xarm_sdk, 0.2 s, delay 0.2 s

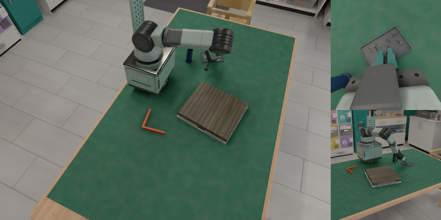R 286 349 34, -8 71 -70, 99 11 0, 13. Camera 463 -848 1108, -23 51 -83, 91 41 0
arm.set_servo_cartesian([286.5, 349.3, 33.6, 179.9, -45.8, 96.4])
arm.set_gripper_position(115)

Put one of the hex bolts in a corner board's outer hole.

arm.set_servo_cartesian([287.8, 347.7, 25.1, 179.7, -49.7, 96.5])
